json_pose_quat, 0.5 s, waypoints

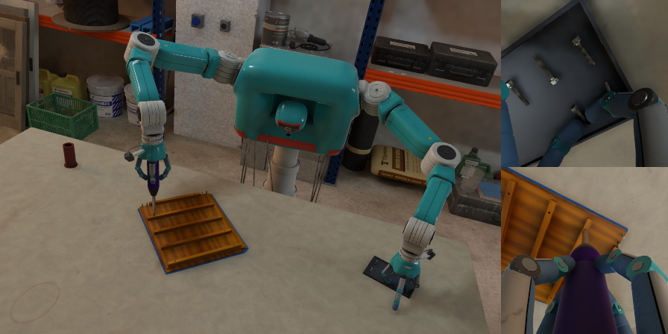R 492 -363 179, 0 1 -100, -94 -35 -1, 29, tips 0 -20 122, 21 0 122, 0 22 122, -21 0 122. L 527 425 2, 0 3 -100, 18 98 3, 8, tips 0 11 111, 94 0 111, 0 -10 110, -96 0 108. Base. Camera 1486 69 915, -84 -12 -53, -21 97 12
{"right": {"position": [0.492, -0.363, 0.179], "rotation": [0.006, -0.820, 0.572, 0.002], "gripper": 0.029, "thumb": [0.000, -0.020, 0.122], "index": [0.021, 0.000, 0.122], "middle": [0.000, 0.022, 0.122], "ring": [-0.021, 0.000, 0.122]}, "left": {"position": [0.527, 0.425, 0.002], "rotation": [0.001, 0.090, 0.996, 0.013], "gripper": 0.008, "thumb": [0.000, 0.011, 0.111], "index": [0.094, 0.000, 0.111], "middle": [0.000, -0.010, 0.110], "ring": [-0.096, 0.000, 0.108]}, "base": [0.000, 0.000, 0.000]}

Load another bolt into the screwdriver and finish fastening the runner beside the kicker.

{"right": {"position": [0.491, -0.363, 0.169], "gripper": 0.014, "thumb": [0.001, 0.004, 0.108], "index": [-0.013, -0.005, 0.099], "middle": [0.006, -0.007, 0.104], "ring": [0.010, -0.005, 0.103]}, "left": {"position": [0.526, 0.425, -0.001], "rotation": [-0.001, 0.087, 0.996, 0.014], "gripper": 0.000, "thumb": [0.000, 0.004, 0.111], "index": [0.097, 0.000, 0.107], "middle": [0.000, -0.005, 0.111]}}
